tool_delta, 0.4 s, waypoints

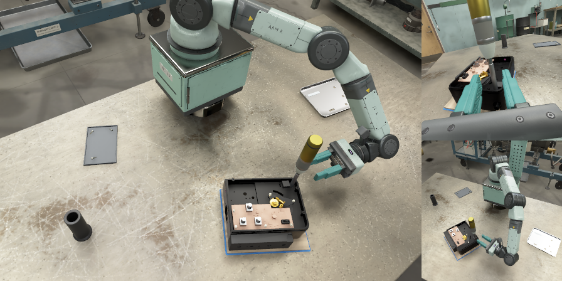R 338 707 454, -92 6 -38, -38 -1 93, 36. Camera 829, 6 80 60, 100 -8 0

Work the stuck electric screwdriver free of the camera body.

R498500539499501500494
